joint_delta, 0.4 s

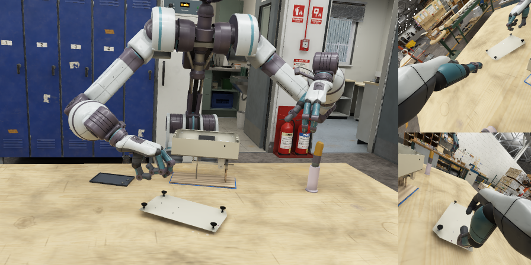R joints 34 42 -18 97 88 -63 -47, 653 -231 102, 5 33 -94, 48 82 31, 23, tips 24 28 133, 25 89 135, 9 54 93. L joints 35 49 -7 124 59 -85 4, 598 302 274, 0 0 -100, -87 50 0, 5, tips 96 -87 121, 33 -115 147, 7 -110 143. Torso joints 518. Base. Camera 1734 -310 532, -95 18 -24, 17 98 6

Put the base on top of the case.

R500500500500500500500499t501500500i500500500m500500500 L500500500500500500500614t430599532i500487507m502480512 B500500500
